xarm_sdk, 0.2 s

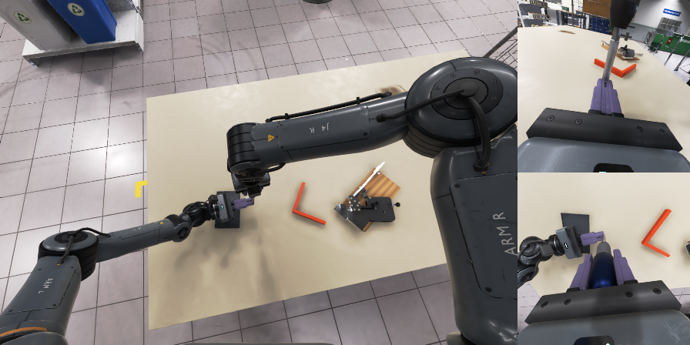R 407 21 219, 2 0 -100, 26 -97 0, 35. L 405 32 56, 26 -96 -11, -97 -26 0, 2. Base. Head 0 69. Camera 216 0 852, 36 0 -93, 0 -100 0
right.set_servo_cartesian([406.8, 21.3, 218.7, 179.9, -0.9, 14.8])
right.set_gripper_position(318)
left.set_servo_cartesian([405.1, 31.6, 56.1, 178.6, -83.7, -73.6])
left.set_gripper_position(15)
base.move(0.0, 0.0, 0.0)
head.move(0.0, 68.8)

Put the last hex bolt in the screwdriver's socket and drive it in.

right.set_servo_cartesian([407.1, 21.3, 218.1, 179.8, -1.0, 14.9])
right.set_gripper_position(0)
left.set_servo_cartesian([405.0, 31.7, 56.0, 178.4, -83.8, -73.5])
left.set_gripper_position(151)
head.move(0.1, 68.8)
